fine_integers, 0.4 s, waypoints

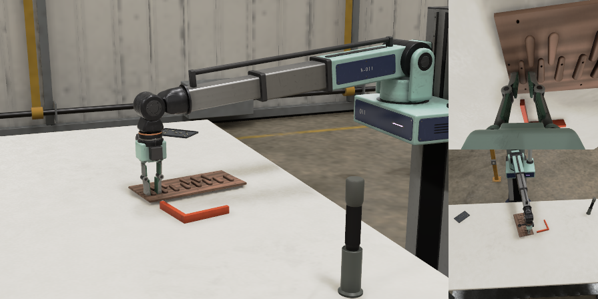R 889 95 30, 0 0 -100, -99 -13 0, 19. Base. Camera 1272 1816 601, -31 -91 -26, -95 33 -1
88931,9528,2999,23601,-20722,9,1869,0,0,0

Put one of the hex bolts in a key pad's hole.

88936,9531,3011,23629,-20690,11,1557,0,-17,0
